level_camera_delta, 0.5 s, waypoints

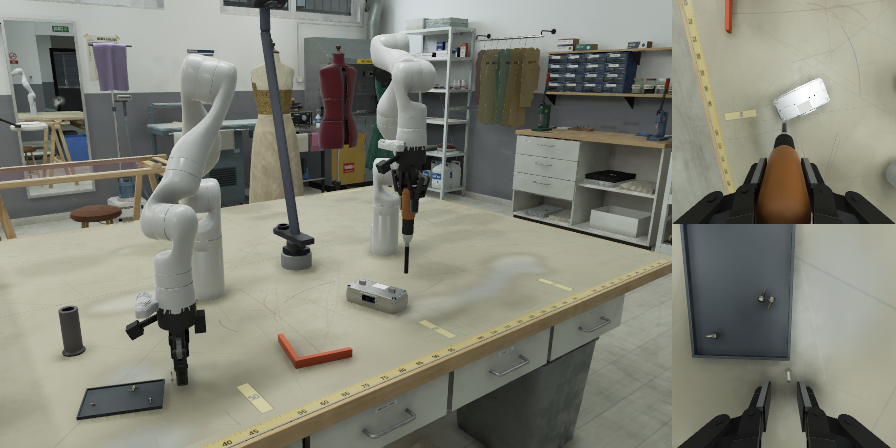R -313 573 970, 0 100 0, -28 0 96, 28. L 187 311 1335, 0 100 0, -47 0 88, 36. Camera 599, 0 27 96, 100 0 0

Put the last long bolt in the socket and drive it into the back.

R489475499500500500484 L500499500500500500484
